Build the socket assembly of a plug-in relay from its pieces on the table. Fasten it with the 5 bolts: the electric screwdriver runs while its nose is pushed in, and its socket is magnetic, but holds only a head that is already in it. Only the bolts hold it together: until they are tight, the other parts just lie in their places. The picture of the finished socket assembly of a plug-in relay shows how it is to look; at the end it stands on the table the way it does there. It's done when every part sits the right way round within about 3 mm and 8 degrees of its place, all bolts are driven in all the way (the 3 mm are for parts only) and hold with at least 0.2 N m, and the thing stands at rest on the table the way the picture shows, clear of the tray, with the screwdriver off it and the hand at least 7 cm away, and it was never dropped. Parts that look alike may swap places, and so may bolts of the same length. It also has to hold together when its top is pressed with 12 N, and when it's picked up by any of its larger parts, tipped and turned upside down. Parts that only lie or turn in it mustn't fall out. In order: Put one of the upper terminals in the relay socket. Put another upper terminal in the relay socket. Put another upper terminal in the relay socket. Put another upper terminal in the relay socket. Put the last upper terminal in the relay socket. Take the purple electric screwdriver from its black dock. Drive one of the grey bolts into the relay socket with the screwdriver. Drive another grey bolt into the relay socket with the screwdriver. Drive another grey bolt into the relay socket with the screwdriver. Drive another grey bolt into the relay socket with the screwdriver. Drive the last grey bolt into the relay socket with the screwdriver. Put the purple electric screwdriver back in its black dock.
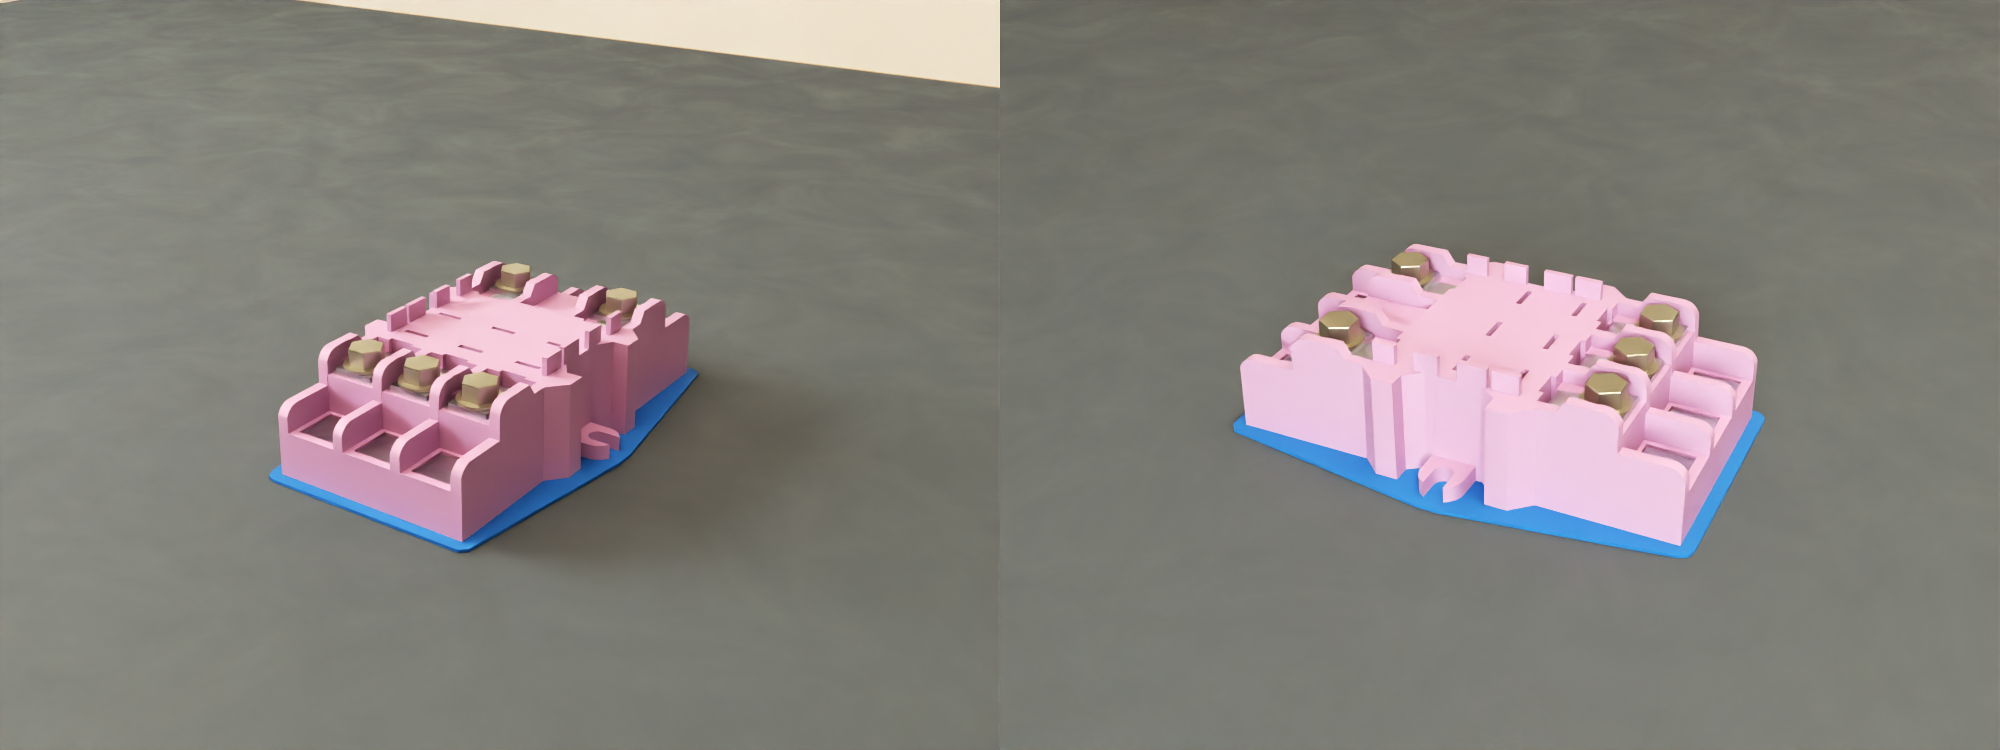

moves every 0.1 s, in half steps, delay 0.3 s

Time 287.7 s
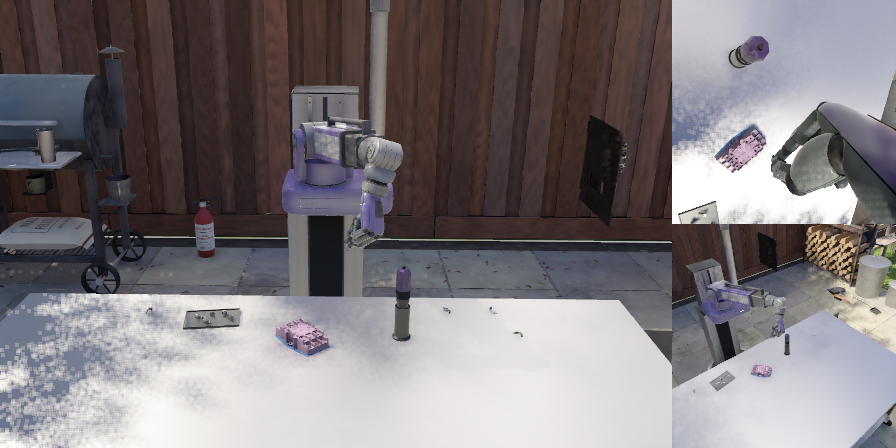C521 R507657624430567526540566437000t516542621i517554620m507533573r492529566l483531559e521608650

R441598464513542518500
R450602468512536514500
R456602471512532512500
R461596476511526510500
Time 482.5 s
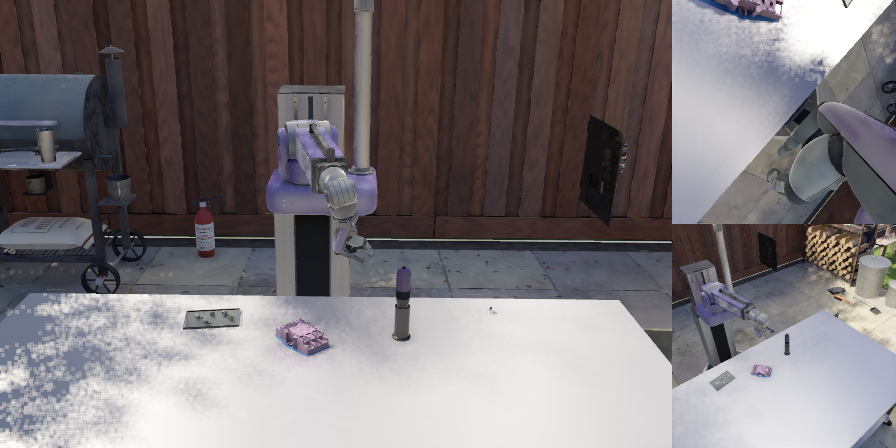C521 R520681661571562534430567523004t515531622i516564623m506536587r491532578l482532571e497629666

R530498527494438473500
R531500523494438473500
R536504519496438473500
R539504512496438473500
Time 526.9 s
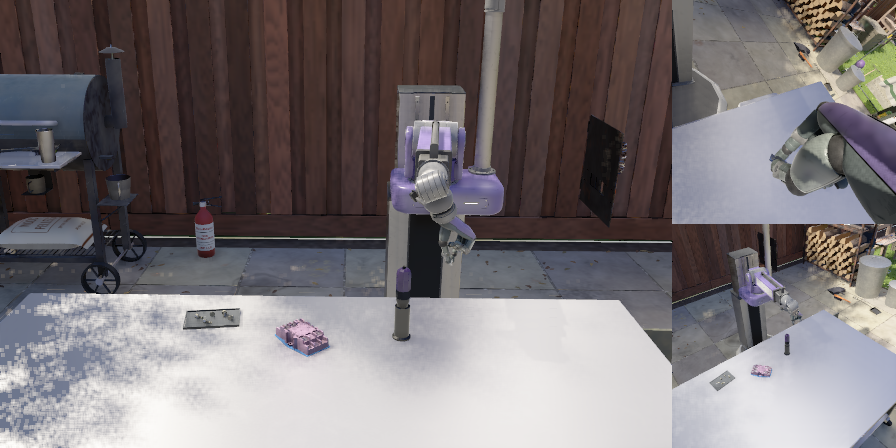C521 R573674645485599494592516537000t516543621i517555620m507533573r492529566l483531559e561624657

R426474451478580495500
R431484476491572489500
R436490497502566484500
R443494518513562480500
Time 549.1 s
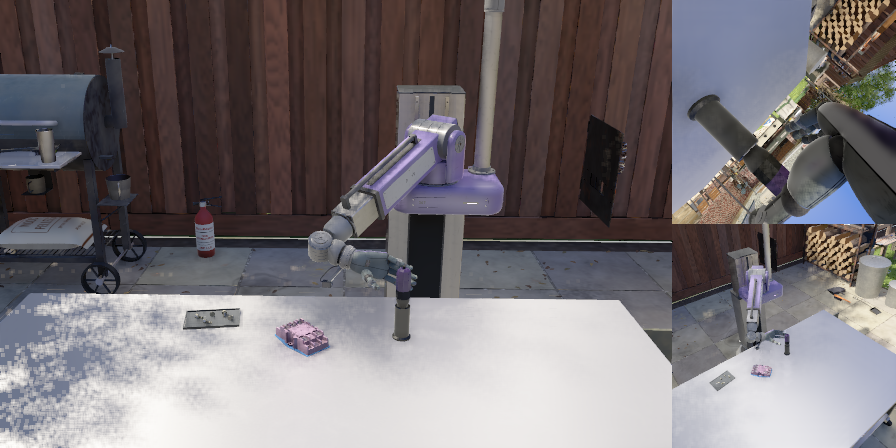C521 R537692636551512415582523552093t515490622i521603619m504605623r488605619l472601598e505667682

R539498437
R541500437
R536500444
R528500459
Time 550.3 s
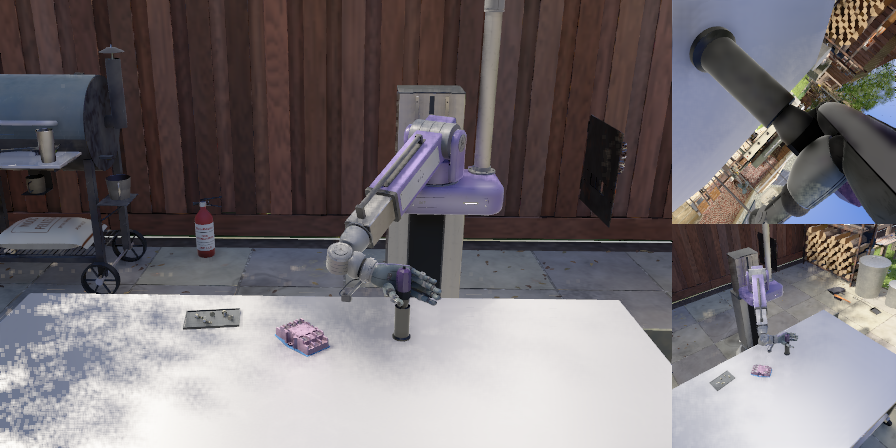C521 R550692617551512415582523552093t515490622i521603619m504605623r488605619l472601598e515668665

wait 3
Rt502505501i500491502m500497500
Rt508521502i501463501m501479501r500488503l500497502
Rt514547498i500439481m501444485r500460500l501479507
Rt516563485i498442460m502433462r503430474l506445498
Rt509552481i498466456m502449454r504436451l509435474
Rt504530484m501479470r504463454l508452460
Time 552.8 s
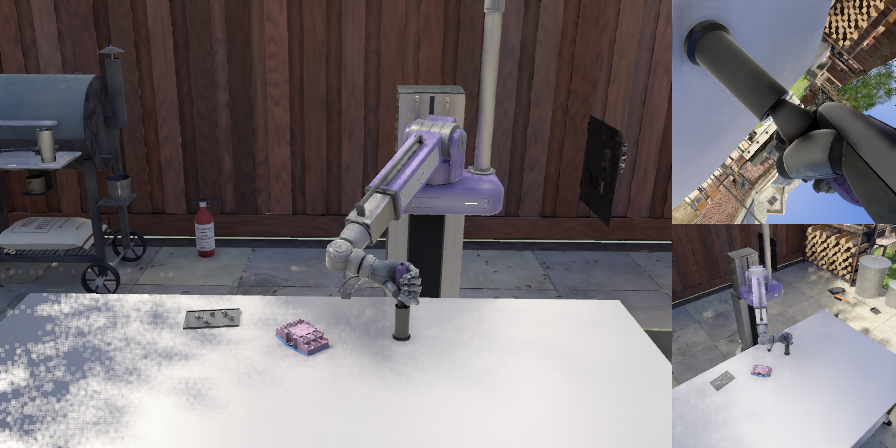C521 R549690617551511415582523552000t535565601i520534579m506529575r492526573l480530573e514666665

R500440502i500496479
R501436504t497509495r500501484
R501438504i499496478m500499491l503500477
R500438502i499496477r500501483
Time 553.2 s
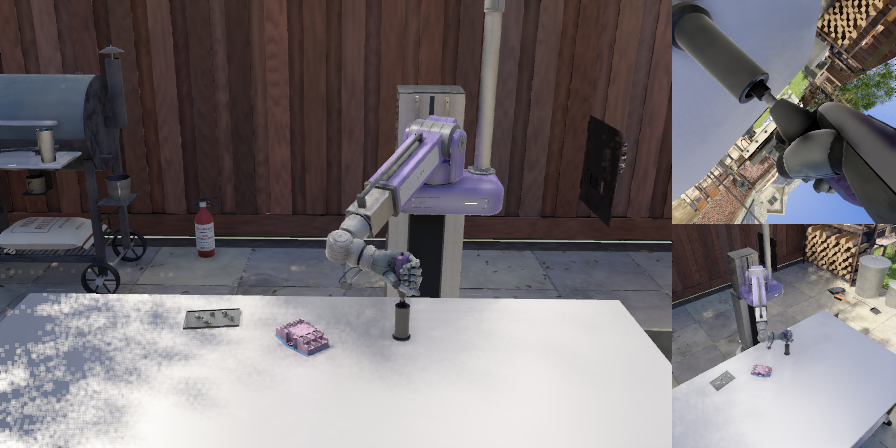C521 R549682617551511415582523552000t535565602i520534578m506529575r492526572l480530572e515661665

R498450498l503500476
R498462498t498510494i500496477m500499490r499502482
R500478500i500496476l503499474
Rt498510493r500502481
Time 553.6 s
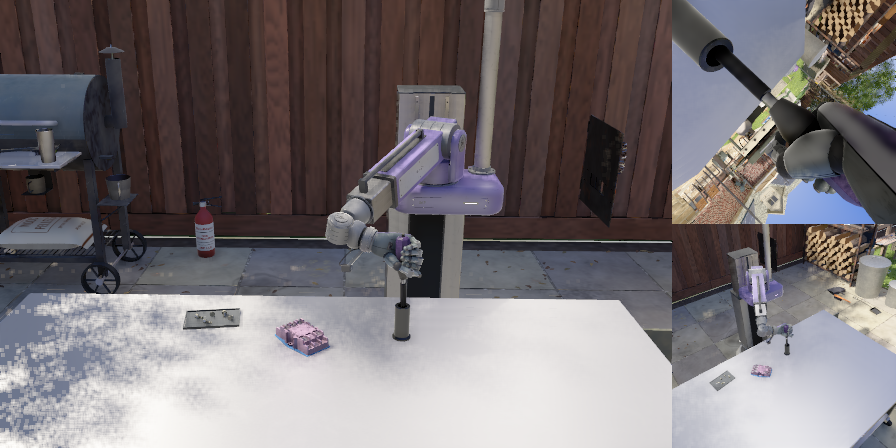C521 R549670617551512415582523552000t534564603i519534578m506529575r492526572l480530572e515650666

Rr500502481
Rt498511492i501497476
Rl502500474
hold
R500496500502500502500
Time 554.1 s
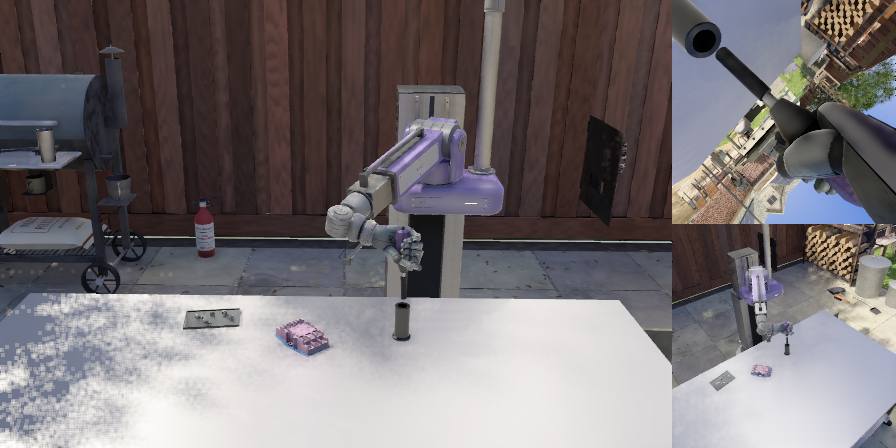C521 R549667617551511415582523552000t534565602i519534578m506529574r492526571l480529572e515646666

Rr500502480
hold
R500498502m500500490l503500474
hold
hold
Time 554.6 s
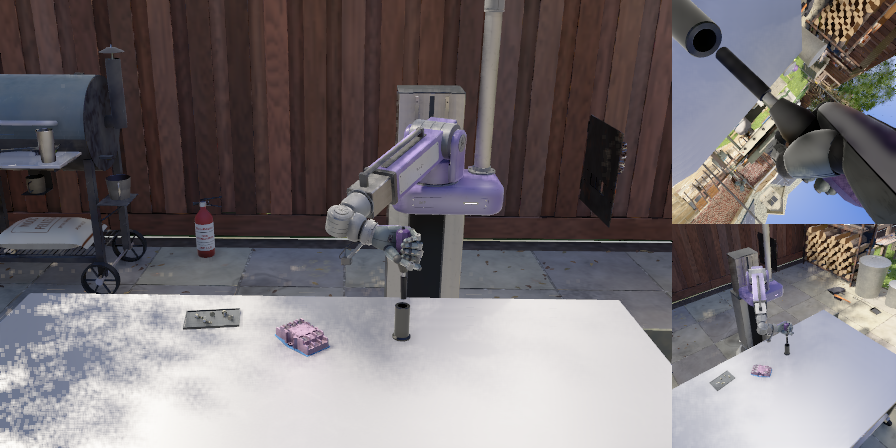C521 R549666616551512415582523552000t535565602i520534578m506529574r492526571l480529572e515646666

hold
hold
Ri500497476r500502479
hold
hold
hold
Rt497511492
hold
hold
hold
Rr499501478
hold
Rm500500490
Rt497510493
Rl502499474
hold
Rr500502478
Rt498510494
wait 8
Rr500502478
hold
Rt497511492
Rm500500489
Rr500501477
hold
hold
Rr500502476
Rt498510493
hold
hold
Rt497510494
hold
hold
hold
hold
hold
Rt498510494
hold
hold
hold
hold
hold
Rt498510493l501500475
hold
hold
hold
Rl502500474
Rt499510493
hold
hold
hold
hold
hold
hold
hold
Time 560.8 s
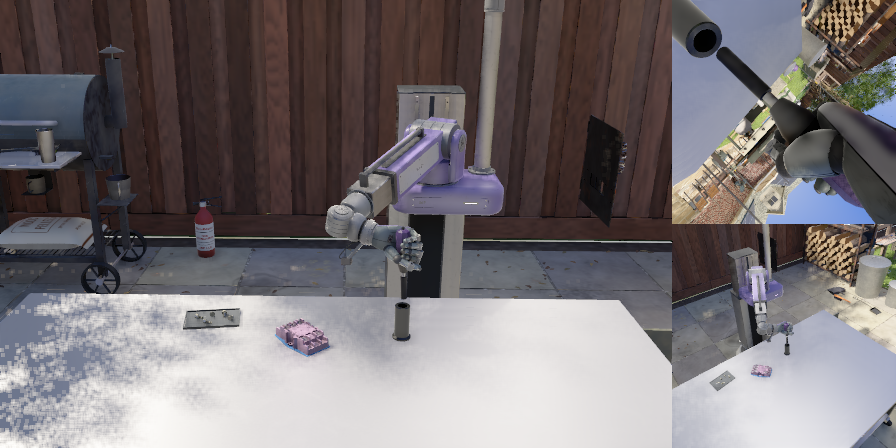C521 R549666616551512415582523552000t536565602i519534577m506529574r492525571l480528572e515646666

hold
hold
hold
Rl502500474
Rt498510494i499498476
Rm500500490
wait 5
R500496502i500497476
R501490504498500502500
R505480509490498503500
R510466514477494507500
R516452518462490511500t497510494
R521442525447486515500
R524434532439484516500
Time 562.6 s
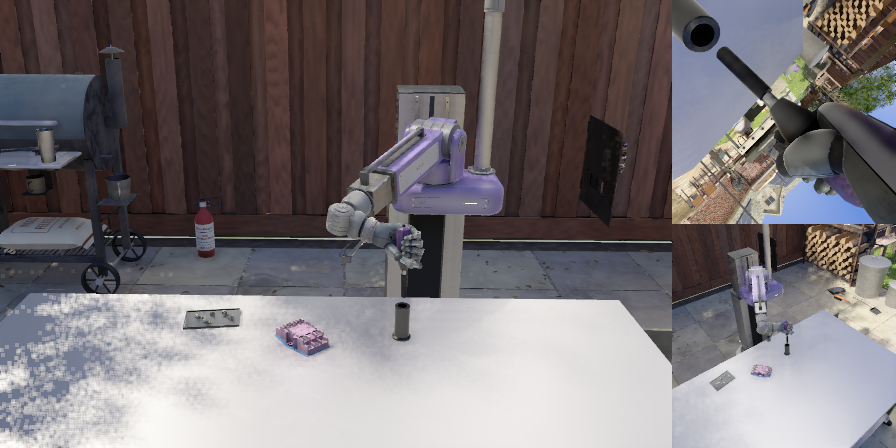C521 R550664617552508415581527552000t536565602i519533577m506529574r492525571l480528572e516645666

R526432534435484517500
R528432532435486517500t498510493
R528436530435486515500
R526436530433486515500
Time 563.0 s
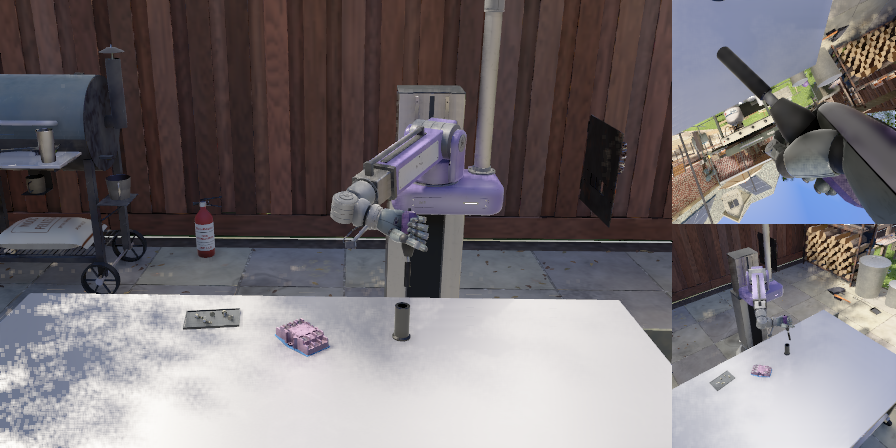C521 R555651623560483422573553544000t535565603i519533577m506529574r492525571l480528572e518640671

R526438528433486515500
R527436526433488515500
R529432526433488515500
R529432526434490513500
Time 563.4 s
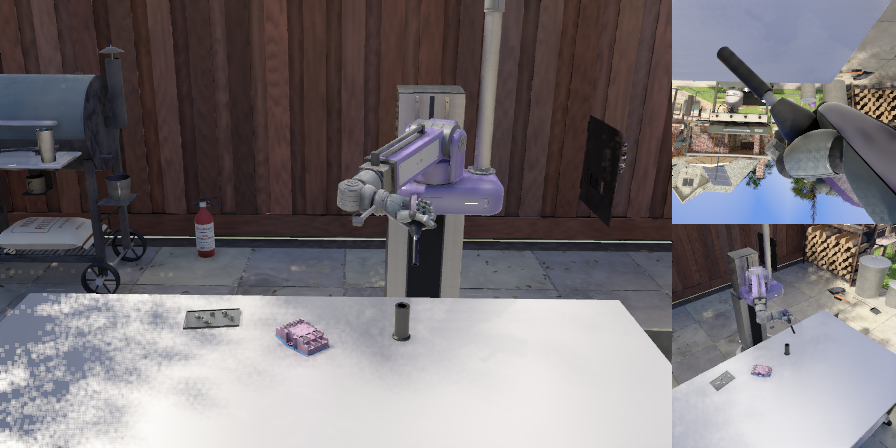C521 R560638629570458442562576520000t536565602i519533577m506529574r492525571l480528572e522634677

R527432524434490513500i501497476
R523434521434490513500
R522432519434490513500
R521430521432492511500
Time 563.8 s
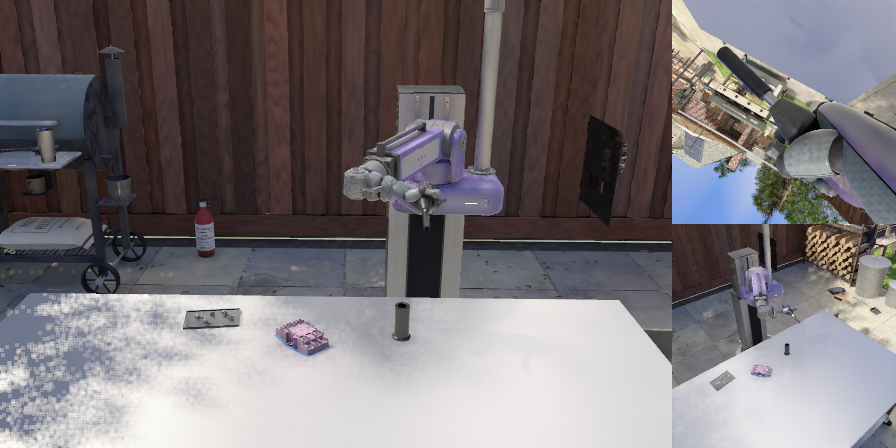C521 R567624635578445471554583486000t536565602i519533577m506529574r492525571l480528572e526629679

R523428523432492511500m499500490
R523430525432492511500
R525430526432492509500i500498476
R524428528430492506500r499502477
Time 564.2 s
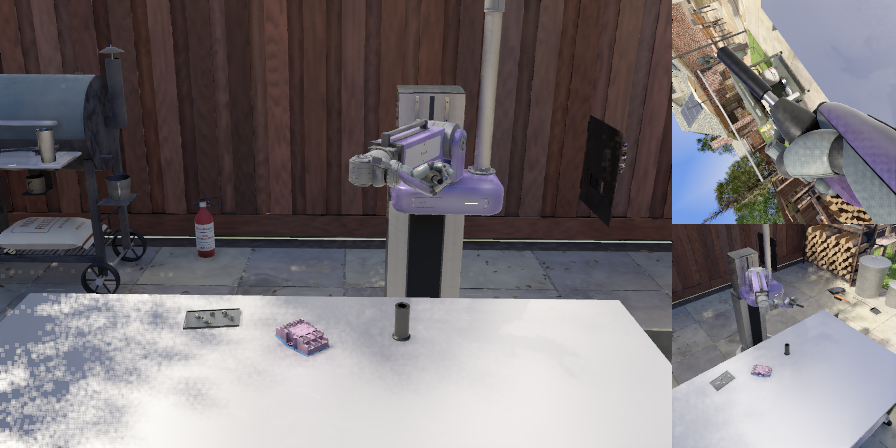C521 R571611641584446503549573452000t536565602i520533577m506529574r492525571l480528572e528621678

R528426532430494506500t498509494m500500490
R529426534430494506500
R531426537430494506500
R531426539431494504500
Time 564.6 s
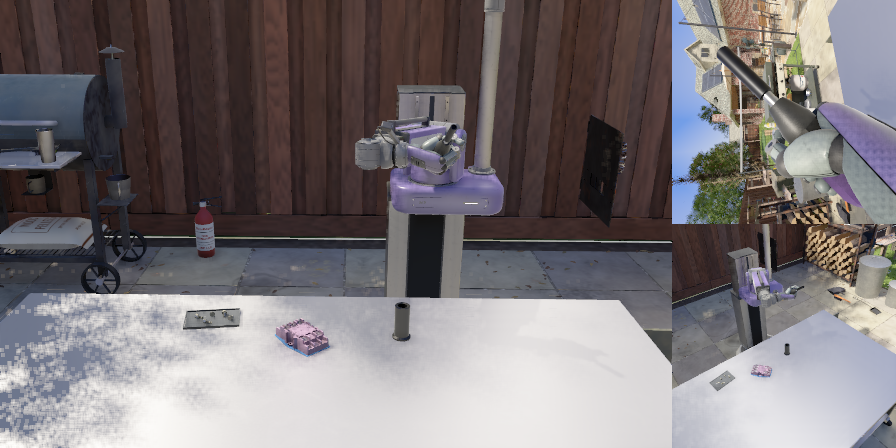C521 R577597647586460531548546425000t536565602i519533577m505529574r492525571l480528571e532612677

R531428539433496503500
R529426538431496500500m501500491
R527424536431496500500
R527424536431496500500r500503477
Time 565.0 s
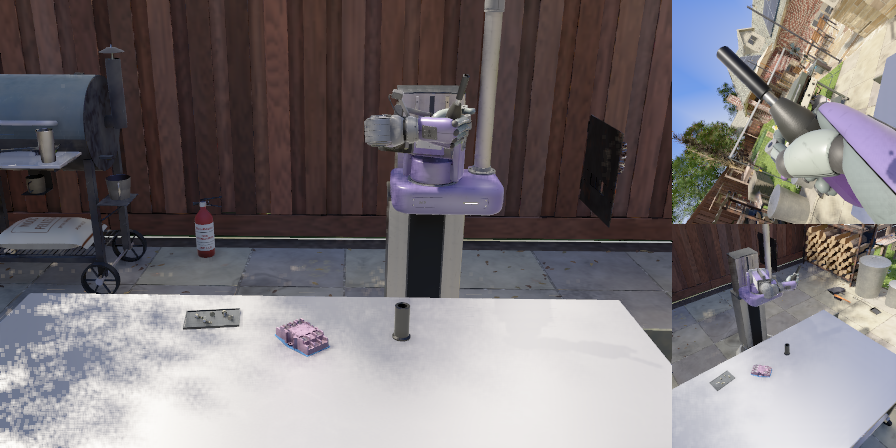C521 R583583655586483548550508414000t536565602i519533577m505529574r491525571l480528571e536601677

R525424536432496498500
R525424536432496498500
R527426536432496496500
R525432536434496495500
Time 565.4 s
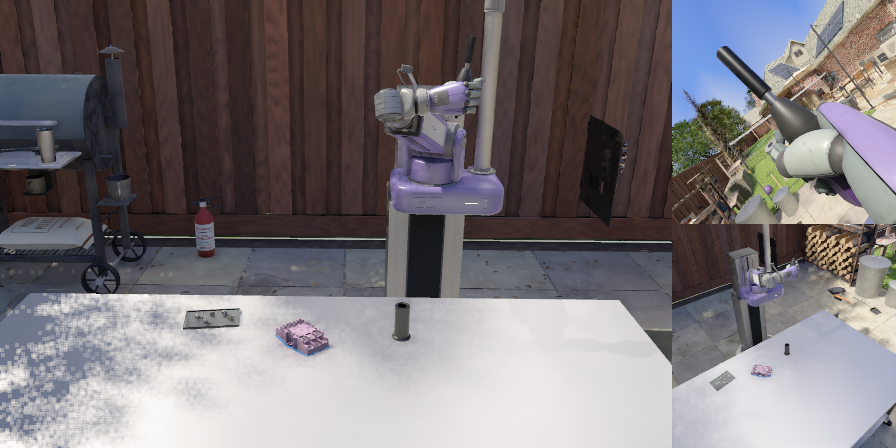C521 R589569662585509552552468421000t536565602i519533577m506529574r492525571l480528571e541588678

R523434536436496495500i500498476
R520438533442496494500m500500491
R514452526458498494500r500502478
R508470517474498496500
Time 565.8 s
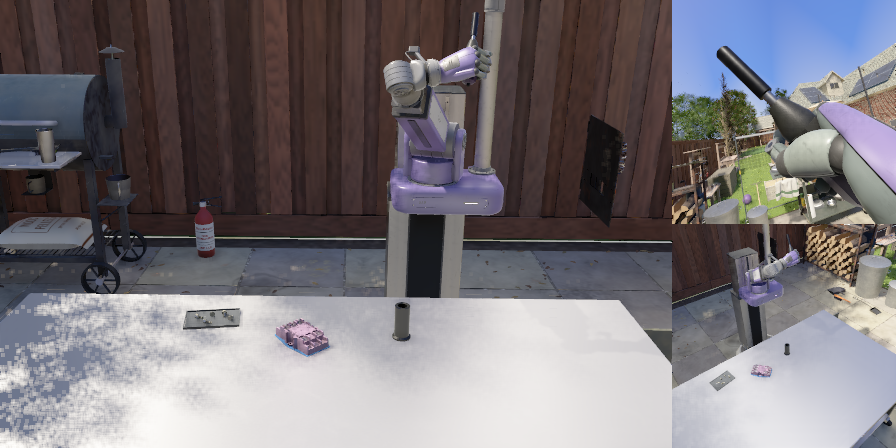C521 R595556669584531545553434447000t536565602i519533577m506529574r492525571l480528571e545575679

R503484508r500503477l501500475
hold
hold
R498498502500500500500r500502478l502500475
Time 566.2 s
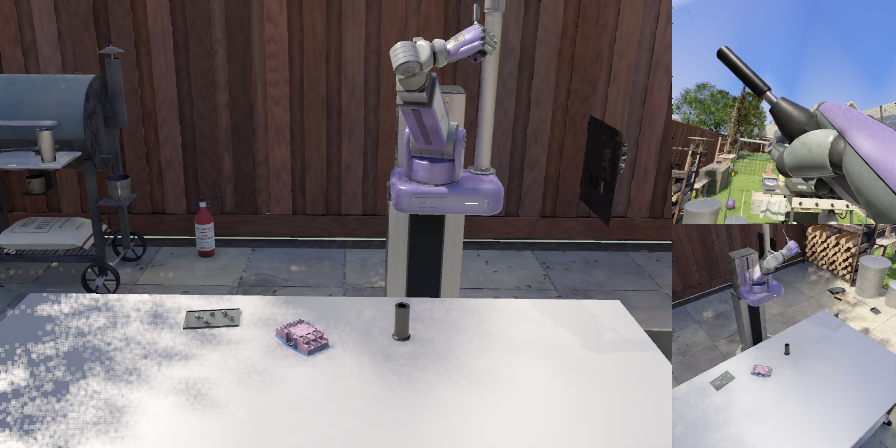C521 R598548673584540536552421467000t536565602i519533577m506529574r492525571l480528571e548566681

Rm499500491
hold
hold
hold
Rt498508494
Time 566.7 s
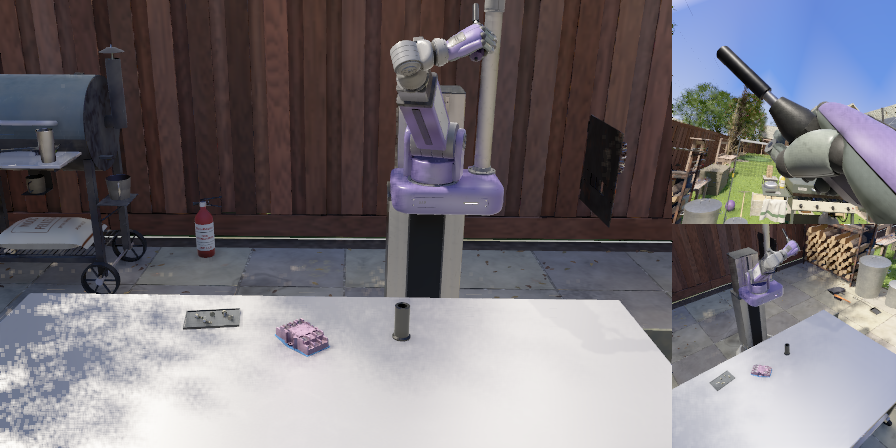C521 R598548673584539536551421467000t536565602i519533577m505529574r492525571l480528571e548566681

R500498502498500502500
Rm500499491
hold
Rm501499491
Rl503500474
hold
hold
Rt498508496
hold
Rm500500492l502500474
hold
hold
hold
hold
hold
Rt498509494
hold
hold
hold
hold
Rl502500475
hold
hold
hold
hold
hold
hold
Rm499500492
Rt498509494
hold
Rm500500492
Rr500502479
hold
hold
hold
hold
Rm501500492
hold
hold
hold
hold
hold
hold
hold
Rm500500492
Rr499502479
hold
hold
hold
Rr500502479
hold
Rm499500493
hold
hold
Rl503500474
hold
Rm500500493
hold
Rm501500493r500502479
Rl502500474
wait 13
Rm500500492
hold
hold
hold
hold
hold
hold
Rm499500493
hold
hold
Rr501502479
hold
Rm500500493
Rr500502479 E495500
Rm501500493 E477502
E447506
Rt499509494 E411510
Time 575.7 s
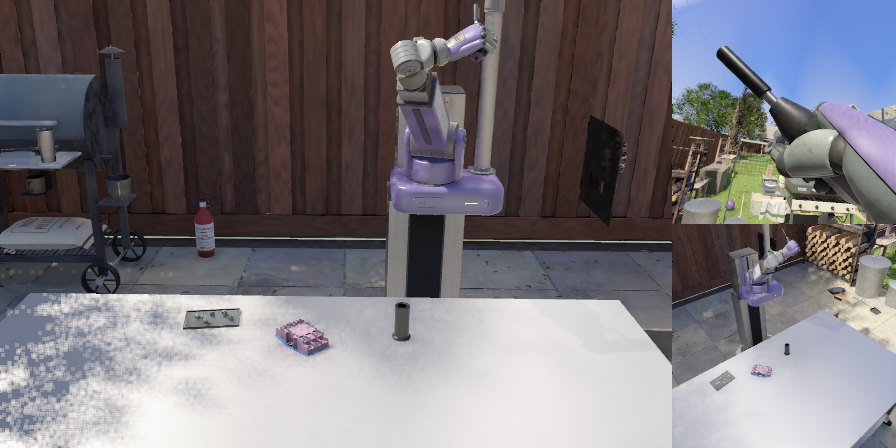C521 R598548673584540536551420468000t536565602i519533577m505529574r492525571l480528571e548565681

E380513
E359515
Rt498509494 E351516
R498498501 E355515
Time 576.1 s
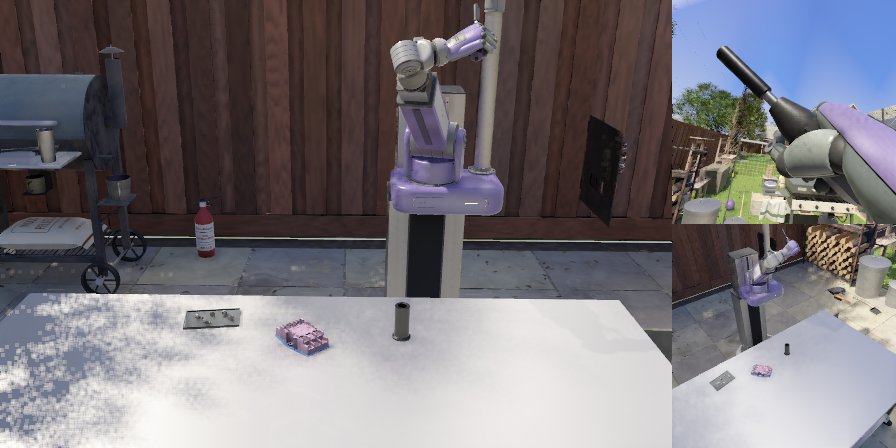C521 R598548673584540536551420468000t536565602i519533577m506529574r492525571l480528571e548565681

E373513
E404510
E441506
hold
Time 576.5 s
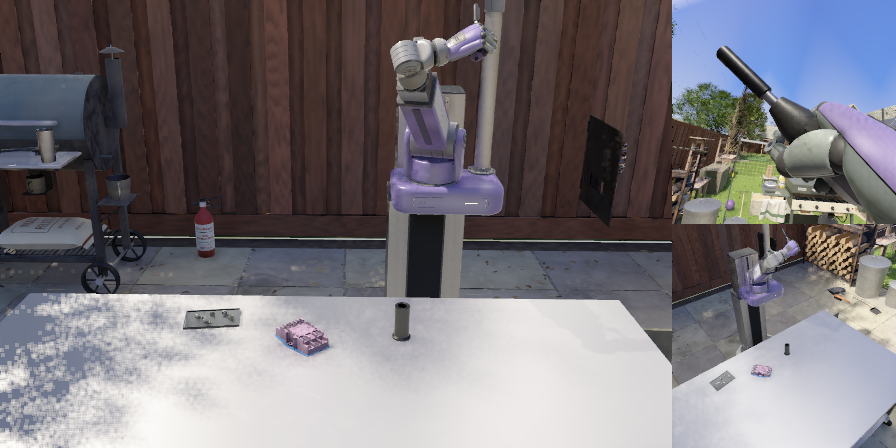C521 R598548673584540536551420468000t536565602i519533577m506529574r492525571l480528571e548566680

Rr499502479
hold
hold
hold
